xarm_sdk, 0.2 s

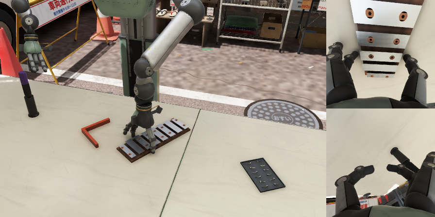R 425 -331 139, 40 15 -90, 50 79 35, 26, tips 0 -23 129, 23 101 130, 0 21 131, -23 101 131. L 617 287 21, 8 -4 -100, 53 84 1, 110, tips 0 66 146, 23 -88 140, 0 -62 147, -23 -88 140. Base. Camera 1494 639 808, -80 -24 -56, -29 96 1
right.set_servo_cartesian([425.1, -331.0, 139.1, 158.8, 14.1, 142.4])
right.set_gripper_position(176)
right.move_thumb(0.0, -22.9, 128.7)
right.move_index(23.0, 101.3, 130.4)
right.move_middle(0.0, 20.9, 130.9)
right.move_ring(-23.0, 100.9, 130.7)
left.set_servo_cartesian([616.9, 287.3, 21.1, 179.4, 5.2, 147.6])
left.set_gripper_position(739)
left.move_thumb(0.0, 65.7, 145.8)
left.move_index(23.0, -88.4, 139.6)
left.move_middle(0.0, -61.6, 147.5)
left.move_ring(-23.0, -88.2, 139.6)
base.move(0.0, 0.0, 0.0)

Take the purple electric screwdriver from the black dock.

right.set_servo_cartesian([425.2, -331.0, 139.0, 158.8, 14.1, 142.4])
right.set_gripper_position(174)
right.move_thumb(0.0, -22.3, 128.4)
right.move_index(23.0, 102.5, 129.6)
right.move_middle(0.0, 20.9, 130.8)
right.move_ring(-23.0, 102.8, 128.9)
left.set_servo_cartesian([617.6, 287.6, 22.6, 179.4, 5.3, 147.6])
left.set_gripper_position(759)
left.move_thumb(0.0, 67.6, 144.9)
left.move_index(23.0, -99.5, 131.4)
left.move_middle(0.0, -63.6, 147.3)
left.move_ring(-23.0, -99.3, 131.4)
base.move(0.1, 0.1, 0.0)
